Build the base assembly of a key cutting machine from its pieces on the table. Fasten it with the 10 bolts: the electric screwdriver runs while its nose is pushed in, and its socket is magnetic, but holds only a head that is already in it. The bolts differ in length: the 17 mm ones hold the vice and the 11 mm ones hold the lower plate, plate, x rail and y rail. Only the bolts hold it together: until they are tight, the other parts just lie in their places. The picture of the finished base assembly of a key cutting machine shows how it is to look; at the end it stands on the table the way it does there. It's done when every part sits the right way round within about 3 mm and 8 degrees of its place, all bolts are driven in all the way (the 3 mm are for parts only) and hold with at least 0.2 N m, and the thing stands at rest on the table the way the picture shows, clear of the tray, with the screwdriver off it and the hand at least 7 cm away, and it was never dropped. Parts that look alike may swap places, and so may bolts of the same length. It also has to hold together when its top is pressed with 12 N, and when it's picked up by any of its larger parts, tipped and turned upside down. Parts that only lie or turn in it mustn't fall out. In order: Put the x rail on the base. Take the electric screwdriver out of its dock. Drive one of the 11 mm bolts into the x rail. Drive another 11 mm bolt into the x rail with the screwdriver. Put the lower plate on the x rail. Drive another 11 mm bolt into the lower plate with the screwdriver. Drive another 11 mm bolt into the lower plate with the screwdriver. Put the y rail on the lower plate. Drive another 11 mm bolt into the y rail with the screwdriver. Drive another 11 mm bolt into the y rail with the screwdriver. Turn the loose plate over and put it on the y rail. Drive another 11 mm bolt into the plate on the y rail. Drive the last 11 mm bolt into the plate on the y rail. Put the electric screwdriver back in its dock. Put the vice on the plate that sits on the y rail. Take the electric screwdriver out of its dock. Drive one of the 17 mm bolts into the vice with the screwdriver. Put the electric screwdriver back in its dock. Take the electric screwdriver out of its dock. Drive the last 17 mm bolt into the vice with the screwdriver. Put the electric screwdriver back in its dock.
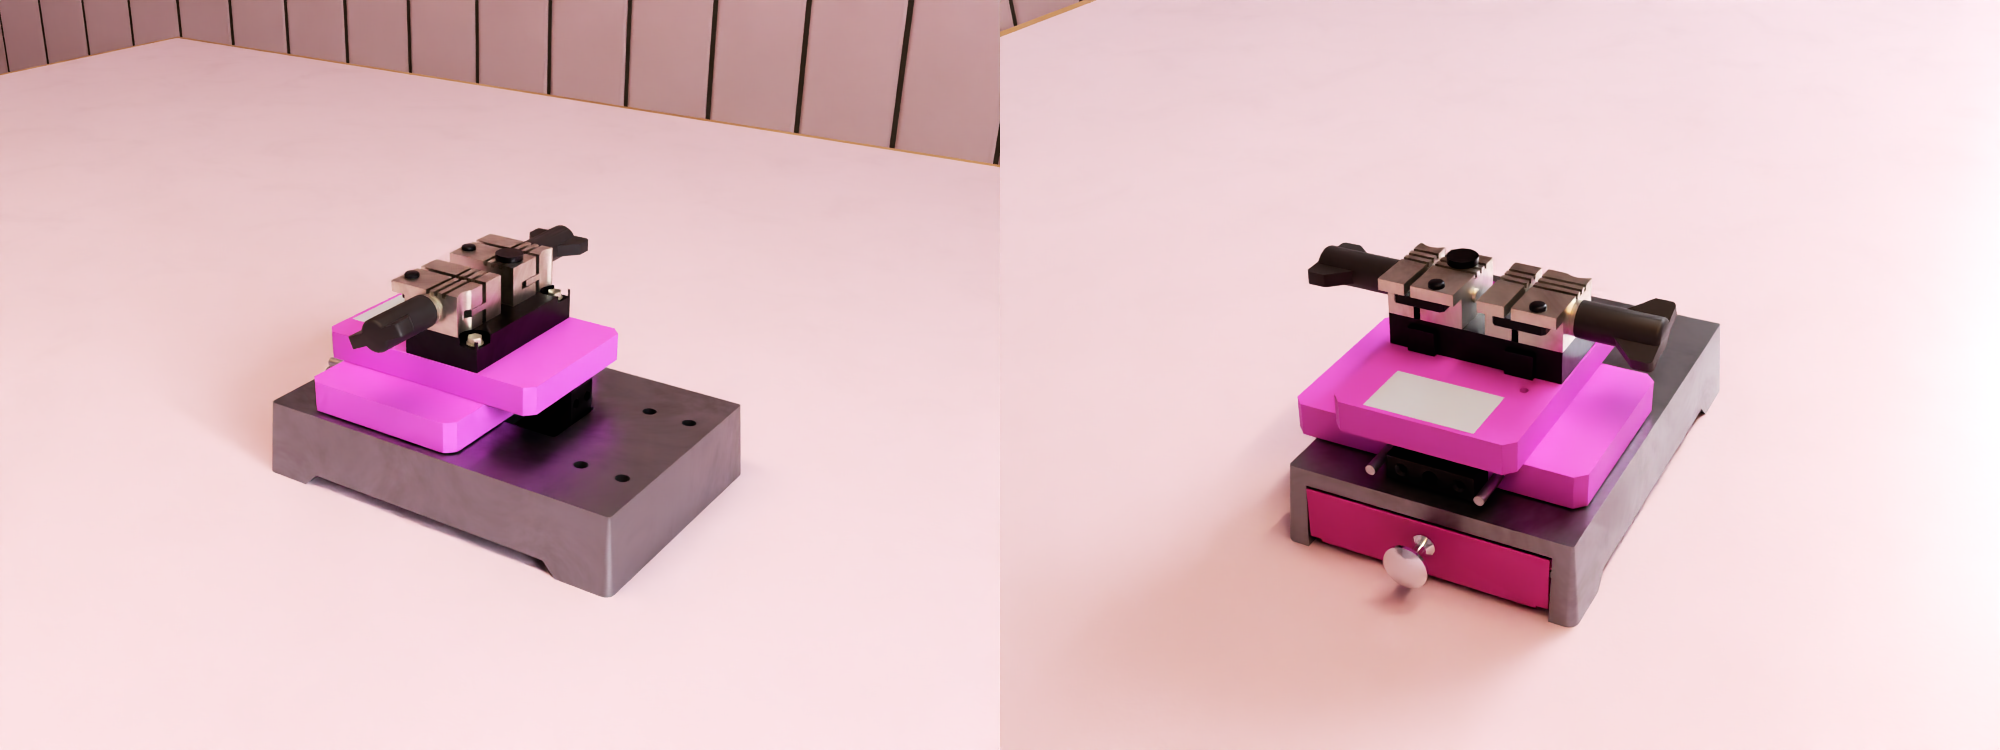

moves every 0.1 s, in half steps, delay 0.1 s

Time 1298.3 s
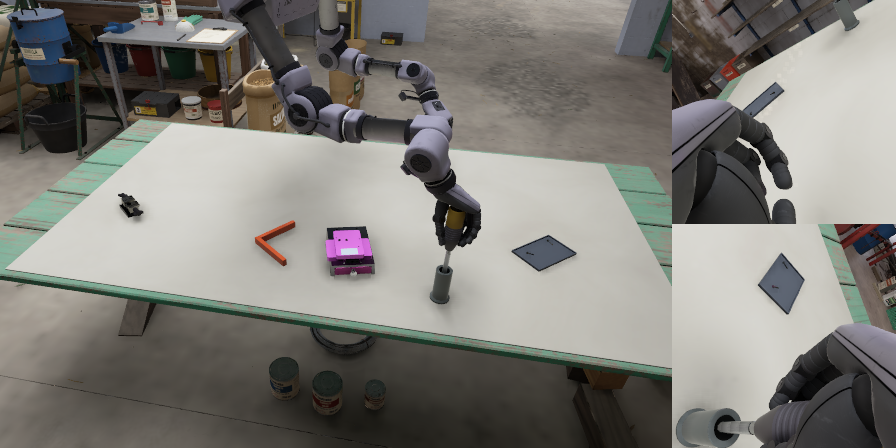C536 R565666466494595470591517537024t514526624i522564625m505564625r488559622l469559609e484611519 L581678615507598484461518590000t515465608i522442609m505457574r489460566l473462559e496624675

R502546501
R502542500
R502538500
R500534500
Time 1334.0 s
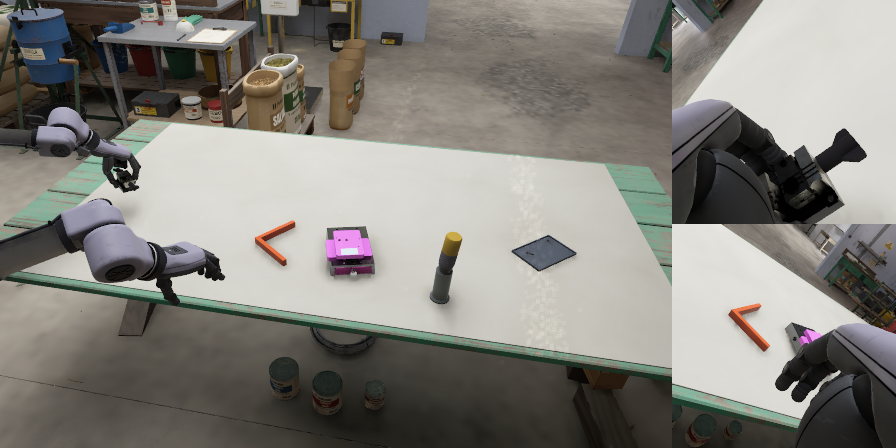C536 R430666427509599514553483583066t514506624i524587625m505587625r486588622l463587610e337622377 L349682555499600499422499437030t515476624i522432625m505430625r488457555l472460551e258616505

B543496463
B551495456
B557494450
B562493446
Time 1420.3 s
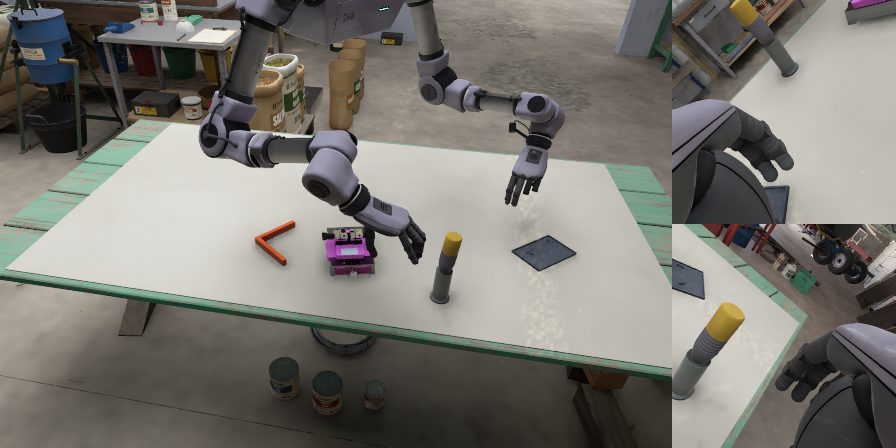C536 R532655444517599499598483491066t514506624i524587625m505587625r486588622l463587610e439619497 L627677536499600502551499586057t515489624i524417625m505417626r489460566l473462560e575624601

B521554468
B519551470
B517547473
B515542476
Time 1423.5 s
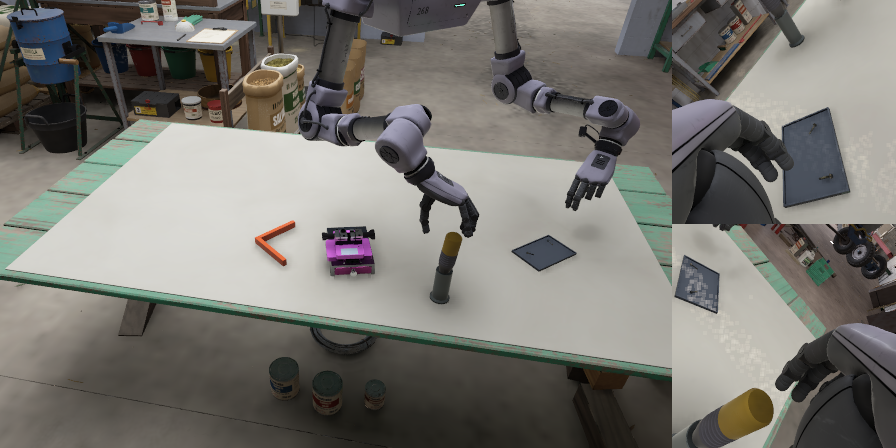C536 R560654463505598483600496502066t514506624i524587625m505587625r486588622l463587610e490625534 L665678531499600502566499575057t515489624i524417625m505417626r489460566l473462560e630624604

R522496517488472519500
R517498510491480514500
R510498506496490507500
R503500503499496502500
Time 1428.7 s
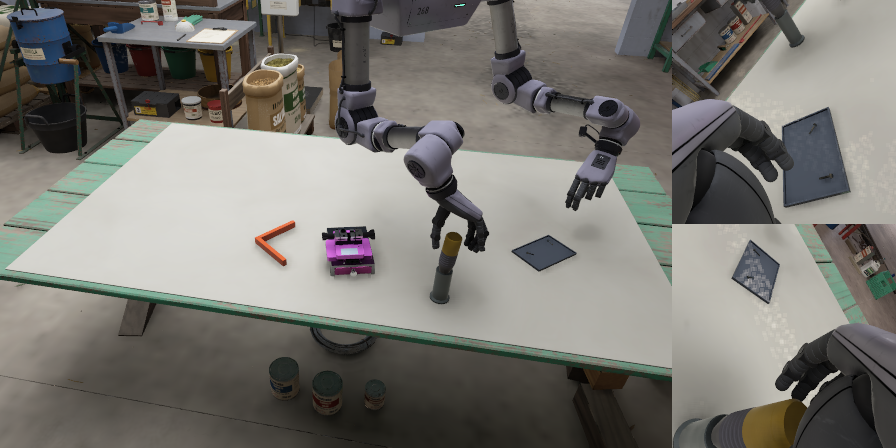C536 R566668465493597479597512521066t514506624i524587625m505587625r486588622l463587610e513628538 L666677531499600502566499575057t515489624i524417625m505417626r489460566l473462560e630624604

R500544502
R500538500
R500526500
R500514500
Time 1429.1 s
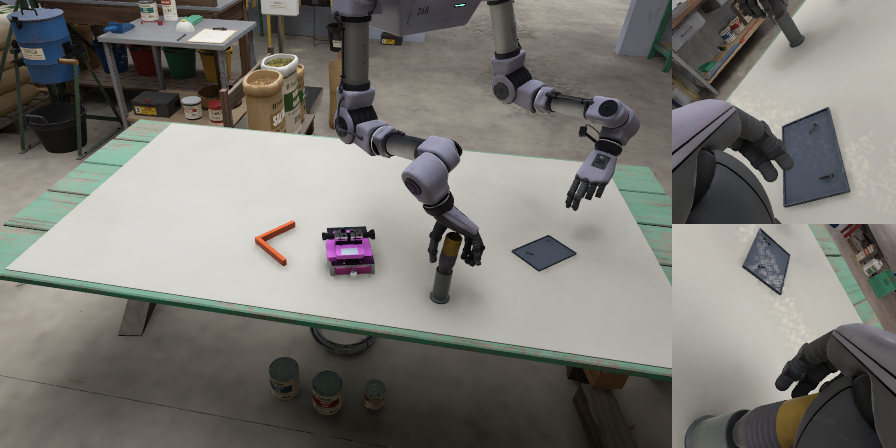C536 R566677465493597479597512521066t514506624i524587625m505587625r486588622l463587610e513628539 L665677531499600502566499575057t515489624i524417625m505417626r489460566l473462560e630624604

R500506502
hold
hold
hold
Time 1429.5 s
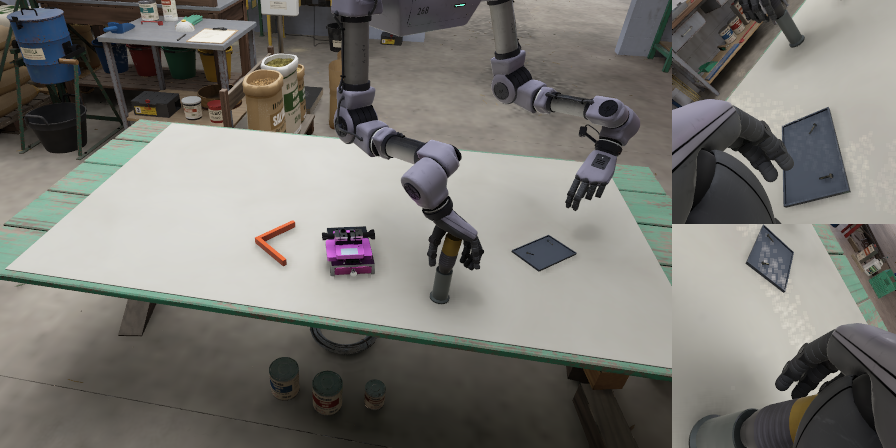C536 R566679465493597478597512521066t514506624i524587625m505587625r486588622l463587610e513628540 L665677531499600502566499575057t515489624i524417625m505417626r489460566l473462560e630624604

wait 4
R500504500
R498506500500498500500
R498508500
R498508500
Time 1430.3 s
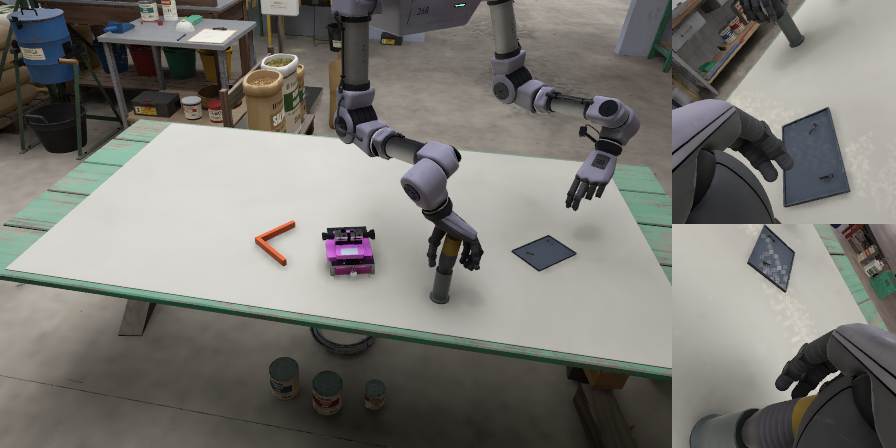C536 R566680465493597478597512522066t514506624i524587625m505587625r486588622l463587610e512628540 L666677531499600502566499575057t515489624i524417625m505417626r489460566l473462560e630624604

R498508500
R498508500
hold
R500504500
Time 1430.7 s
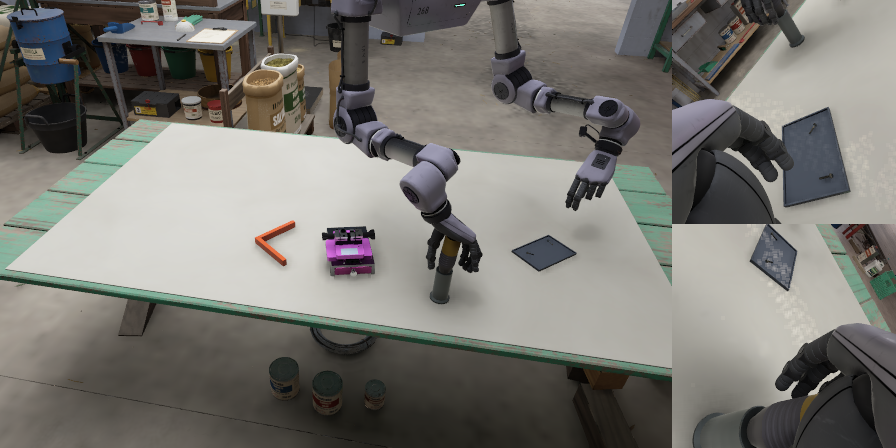C536 R566681465493597478597512522066t514506624i524587625m505587625r486588622l463587610e512628540 L666677531499600502566499575057t515489624i524417625m505417626r489460566l473462560e630624604

R500500500
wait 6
Rt501503500i500499500m500499500
Rt501506500i500495500m500496500r500496500l501497500
Rt500507500m500495500r500495500l501496500
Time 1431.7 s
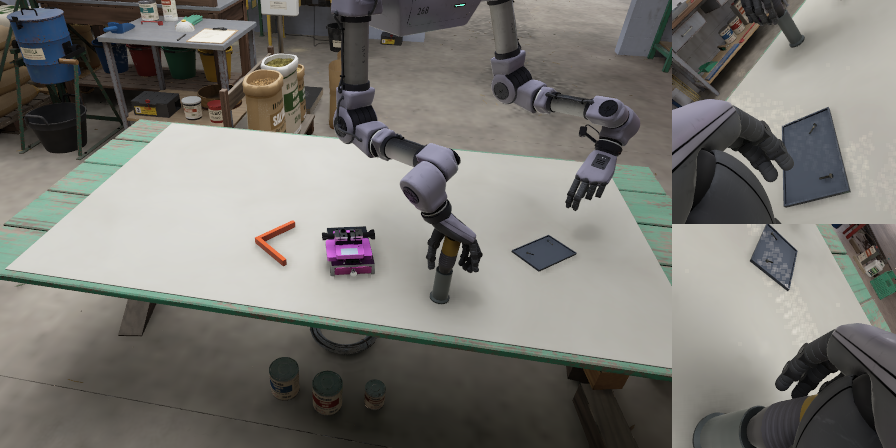C536 R566681465493597478597512522065t515507624i524587625m505587625r486588622l463587610e512628540 L666677531499600502566499575057t515489624i524417625m505417626r489460566l473462560e630624604

Ri499495500m500495500
Rt500505500i500495500m500495500r500495500l501497499
Ri500495500m500495500r500495500l501497500
Rt500504500i500495500m500495500r500495500l501496500
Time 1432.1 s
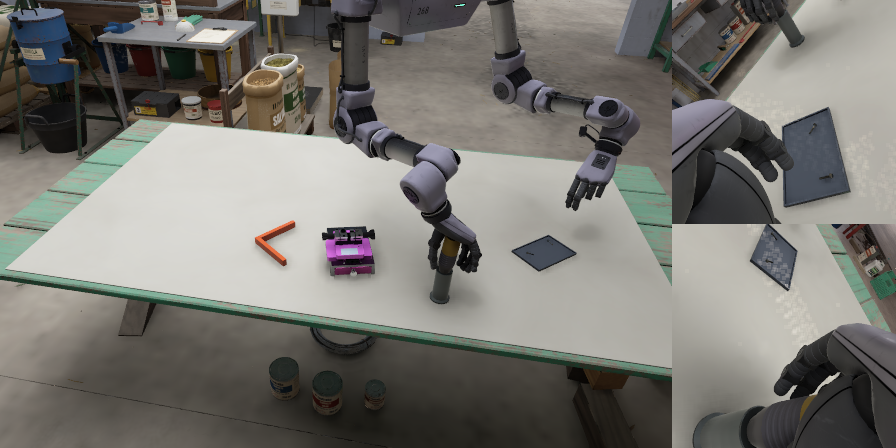C536 R566681465493597478597512522052t515514624i524581625m505581626r486582622l464583610e512628539 L666677531499600502566499575057t515489624i524417625m505417626r489460566l473462560e630624604

Rt500503500i500495500m500495500r500495500l501495500
Rt500503500i500495500m500495500r500495500
Rt500503500i500495500m500495500r500495500l501496500
Rt500503500i500495500m500495500r500495500l501495500
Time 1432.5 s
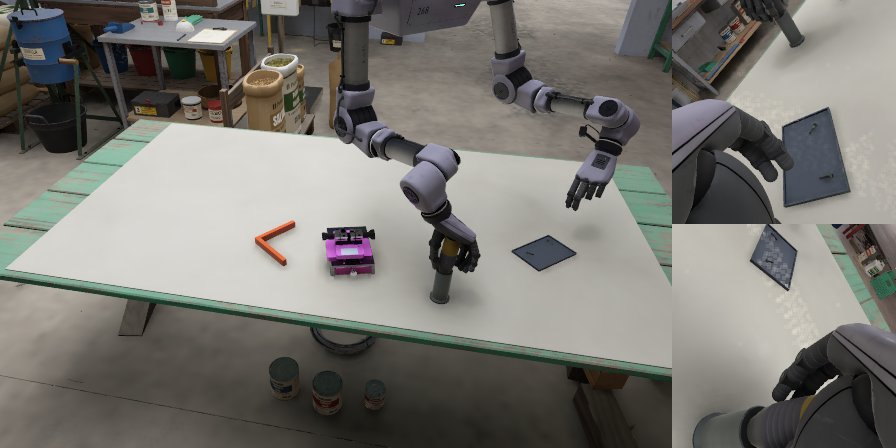C536 R566681465493597478597512522042t515518624i523574625m505575626r487576622l466577609e512628540 L666677531499600502566499575057t515489624i524417625m505417626r489460566l473462560e630624604

Rt500504500i500495500m500494500r500494500l501495500
Rt500499500i500495500m500494500r500494500l501495500
Ri500495500m500494500r501494500l501495500
Rt500498500i500495500m500494500r501494500l501495500
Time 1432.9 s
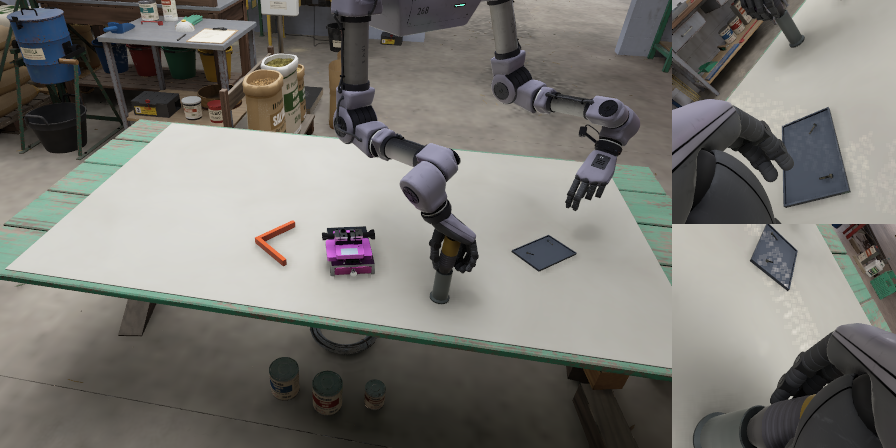C536 R566681465493597478597512522033t515519624i522568625m505568626r487569622l467571609e512628539 L665677531499600502566499575057t515489624i524417625m505417626r489460566l473462560e630624604

Ri500495500m500494500r501494500l501495500
Ri500500499m500494500r501494500l501495500
Rt500505500i500498499m500499499r500495500l501494500
Rt502521496i499490497m500495497l501494500
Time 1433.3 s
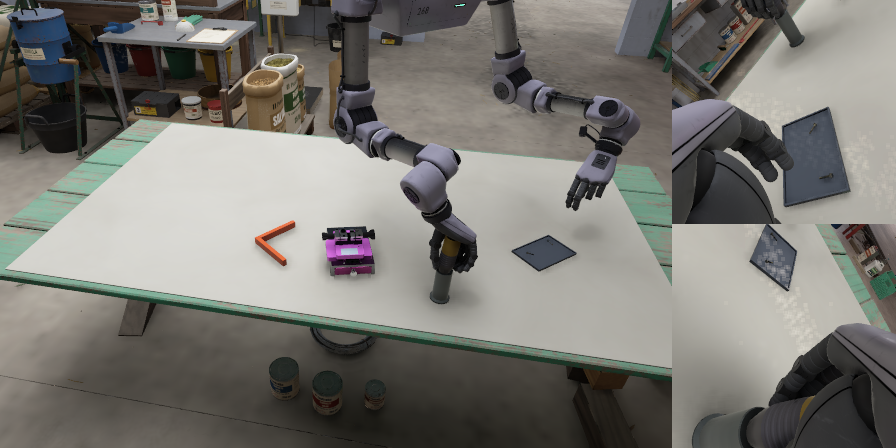C536 R566681465493597478597512522031t515517624i522565626m505562626r488561622l468565609e512628540 L666677531499600502566499575057t515489624i524417625m505417626r489460566l473462560e630624604

Rt503536489i498482494m500491495
Rt504541484i498478491m500488494
Rt504539485i498477491
Rt505540484i498475490m500486494r500497500l500498500
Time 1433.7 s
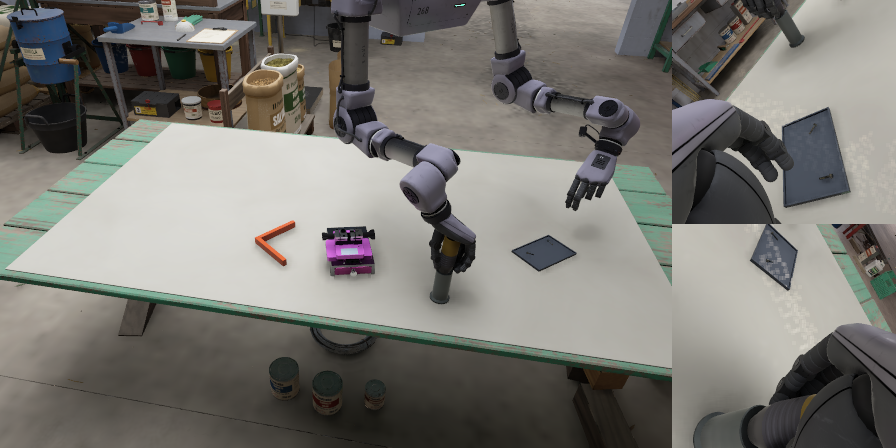C536 R566682465493597478597512522026t514522624i522564625m505562625r488558622l469559609e512628539 L665677531499600502566499575057t515489624i524417625m505417626r489460566l473462560e630624604

hold
hold
Rl500499500
R502496501
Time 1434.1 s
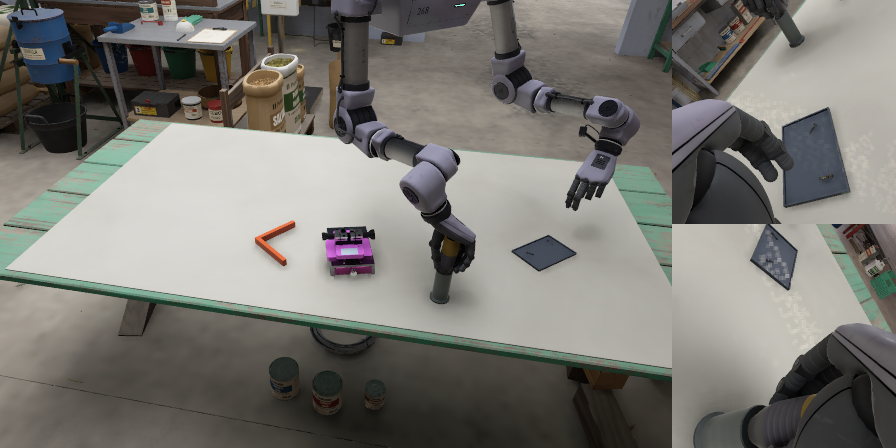C536 R565682465493597478597512522026t514523624i522564625m505562625r488556622l470558609e512628539 L665677531499600502566499575057t515489624i524417625m505417626r489460566l473462560e630624604

R502492501
R502480500
R502468500
R501450498
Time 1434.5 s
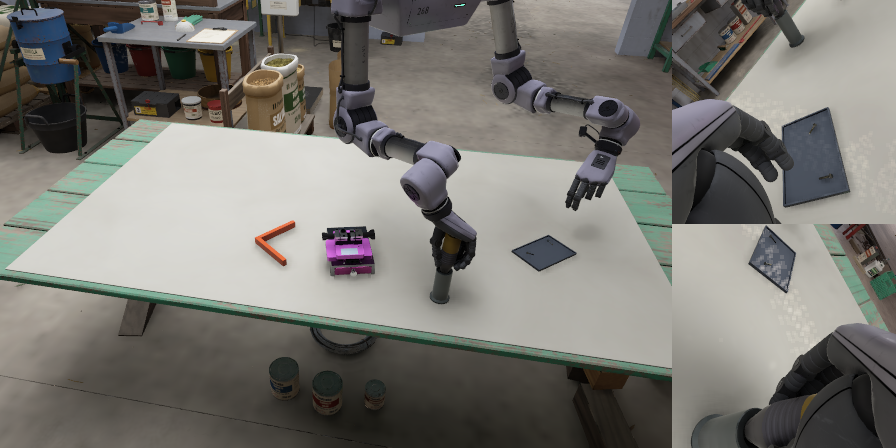C536 R566679466493597478597512522026t514523624i522564625m505562625r488556622l470557609e512628540 L665677531499600502566499575057t515489624i524417625m505417626r489460566l473462560e630624604

R500436498
R500428498
R500426500m500486495
R500430500t506540484
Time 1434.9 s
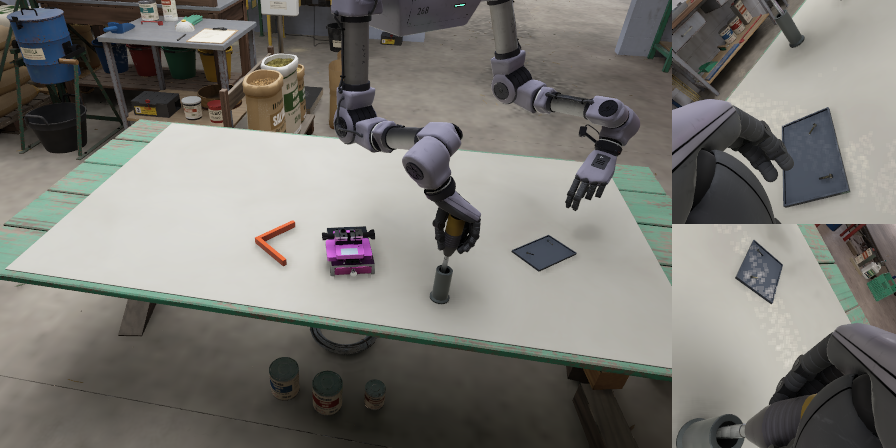C536 R566665465493597478597512522026t514523624i522564625m505562625r488556622l470557609e513628539 L665677531499600502566499575057t515489624i524417625m505417626r489460566l473462560e630624604

R500438500
R500454500m500486494
R502468500
R502484500
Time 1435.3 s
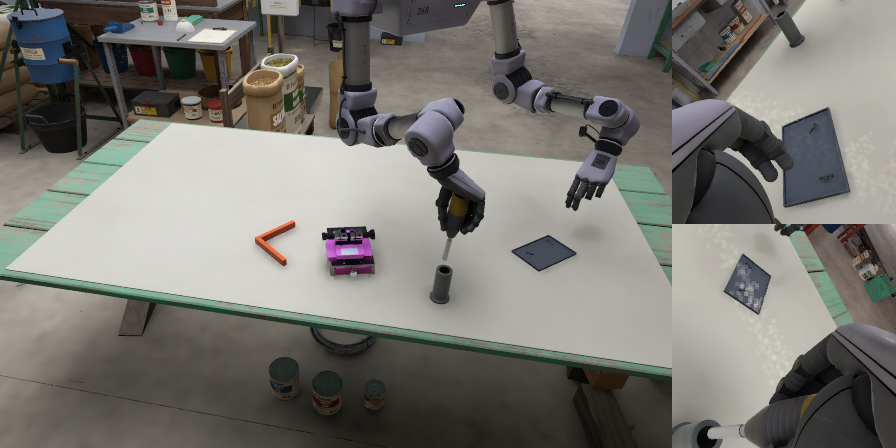C536 R566654466493597478597512522026t515523624i522565625m505562626r488556622l470557609e514628536 L665677531499600502566499575057t515489624i524417625m505417626r489460566l473462560e630624604

hold
hold
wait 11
Ri498474490
Rt506540484
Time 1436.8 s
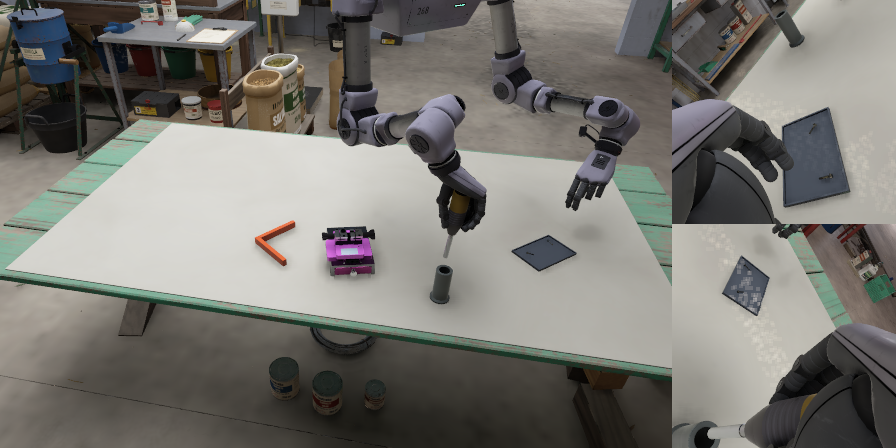C536 R566653466493597478597512522026t515523624i522565625m505562626r488556622l470557609e514628536 L665677531499600502566499575057t515489624i524417625m505417626r489460566l473462560e630624604

hold
hold
Ri498474489m500487494
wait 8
Rm500487495
hold
hold
hold
hold
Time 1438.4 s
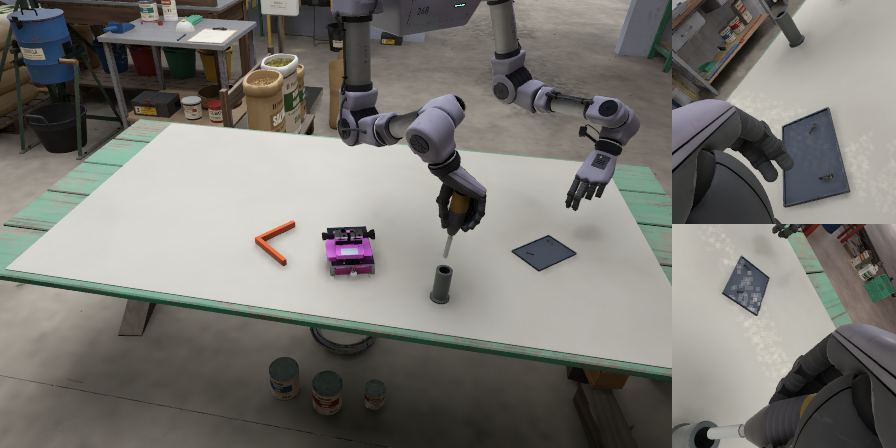C536 R566653466493597478597512522026t515522624i522564626m505562626r488556622l470557609e514628536 L665677531499600502566499575057t515489624i524417625m505417626r489460566l473462560e630624604

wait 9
Rt505540484
hold
hold
hold
hold
hold
hold
hold
hold
Rm500488495
hold
hold
hold
Rt504539484
hold
hold
hold
Ri498473488
hold
hold
hold
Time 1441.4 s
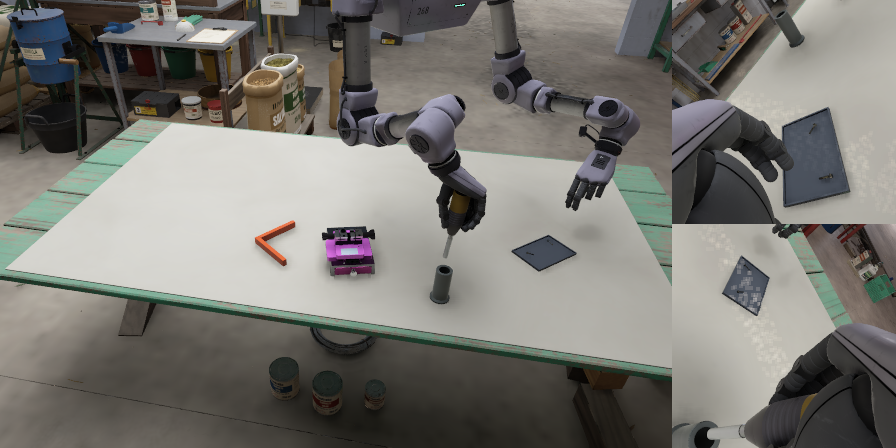C536 R566653466493597478597512522026t514522624i522564626m505562626r488556622l470557609e514628536 L665677531499600502566499575057t515489624i524417625m505417626r489460566l473462560e630624604

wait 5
Rt506539484
hold
hold
hold
hold
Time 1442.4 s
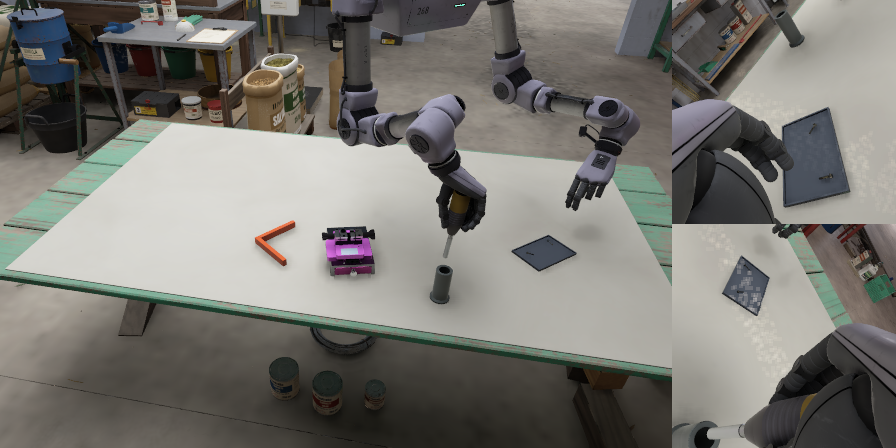C536 R566653466493597478597512522026t515522624i522564626m505562626r488556622l470557609e514628536 L665677531499600502566499575057t515489624i524417625m505417626r489460566l473462560e630624604

hold
Rt505539484
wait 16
Rt504539484
hold
hold
hold
hold
hold
hold
hold
hold
Rt505539485
hold
hold
hold
hold
hold
hold
hold
hold
Rt506539484
hold
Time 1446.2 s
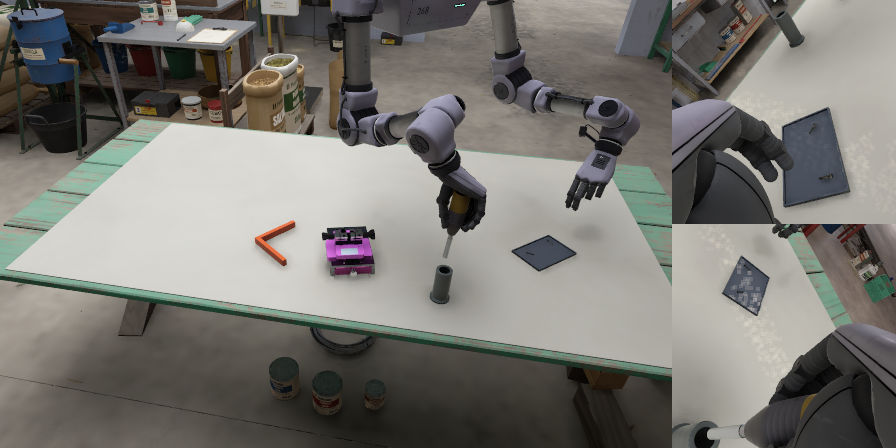C536 R566653466493597478597512522026t514522624i522564626m505562626r488556622l470557609e514628536 L665677531499600502566499575057t515489624i524417625m505417626r489460566l473462560e630624604

hold
hold
Ri498472488
hold
hold
hold
hold
Rt505539485
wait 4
Ri498472487
hold
Rm500489496
hold
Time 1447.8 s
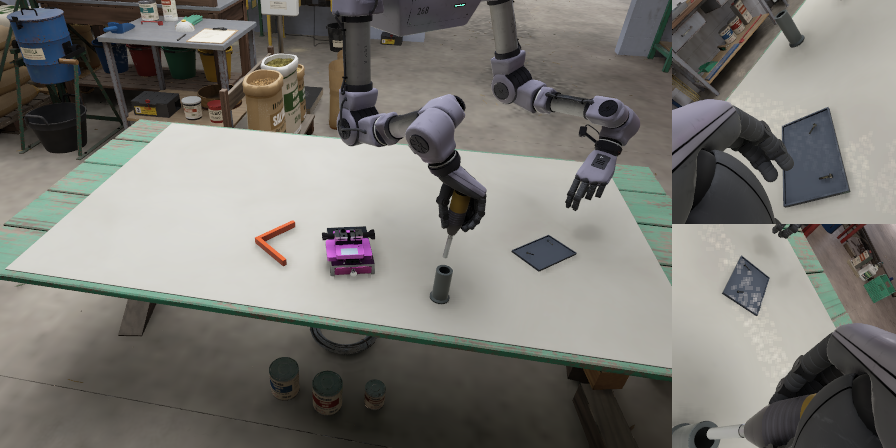C536 R566653466493597478597512522026t515522624i522564626m505562626r488556622l470557609e514628536 L665677531499600502566499575057t515489624i524417625m505417626r489460566l473462560e630624604

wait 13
Lt500501500i500499500m500501499
Rt504539485 Lt500505500i501493501m500511496
Lt500513500i501486501m500530480
Lt500519499i502482500m500536462
Lt500518498i501485498m500526459
hold
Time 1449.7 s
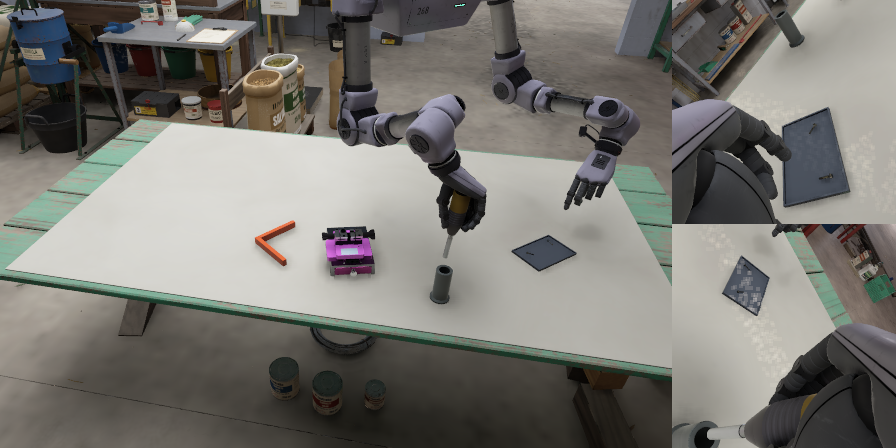C536 R566653466493597478597512522026t514522624i522564625m505562626r488556622l470557609e514628536 L665677531499600502566499575062t515501625i525403626m505447605r489460566l473462560e630624604

hold
Rt505539485 Lm500501494
Lm500500495
hold
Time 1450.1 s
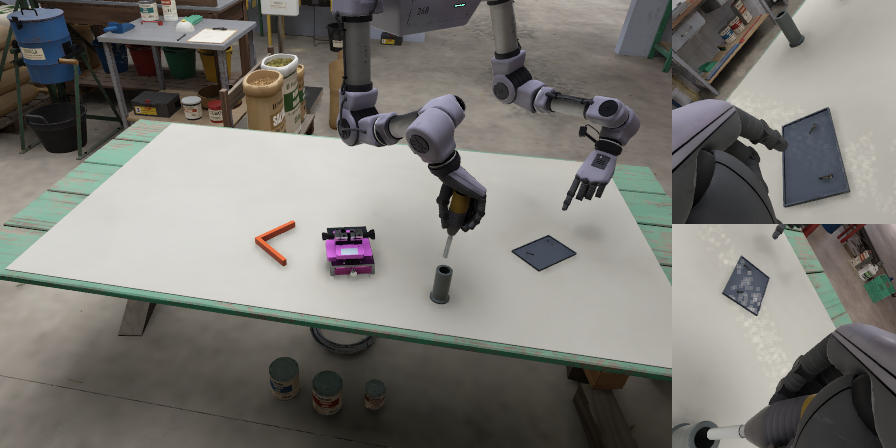C536 R566653466493597478597512522026t514522624i522564625m505562626r488556622l470557609e514628536 L665677531499600502566499575071t515512623i526395624m505457578r489460566l473462560e630624604

hold
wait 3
R502498500500498498500 Lt500491502i499506501
R507496503499494494500 L498502499t500488502i499510501
R515494505497486488500 L495506495500498500500t500486501i499512501
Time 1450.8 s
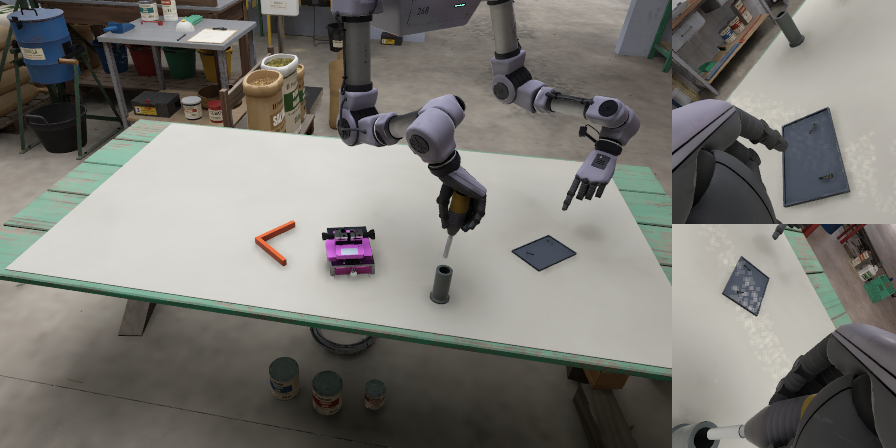C536 R566653466493597478597511522026t514522624i522564625m505562626r488556622l470557609e514628536 L666677531499600502566499575069t515511623i526396625m505457574r489460566l473462560e630624604

R527492510497474480500t506539485 L492512494500496500500t500488496i499511499
R534492515494466475500 L490516490500496500500t500489491i499510494
R543490519491460469500 L487520489500494500500t500490487i499510489
R546490522490458465500t505539485 L487522489500494498500t501490487i500509486
